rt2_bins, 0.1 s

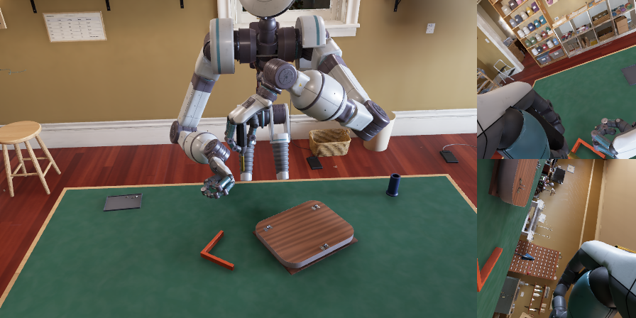R 663 -249 931, 81 -55 -18, 58 77 25, 0, tips 25 50 133, 28 65 135, 9 54 83. L 669 -122 1145, 1 -2 -100, -46 89 -3, 23, tips 22 -38 153, 34 -81 154, 9 -81 154. Base. Camera 1793 -144 1795, -85 0 -53, 2 100 -3

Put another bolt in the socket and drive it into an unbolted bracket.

0 128 128 128 128 128 128 255 128 128 128 128 128 128 128 128 128 127 112 126 128 128 128 238 128 128 128 128 128 128 128 128 128 128 128 128
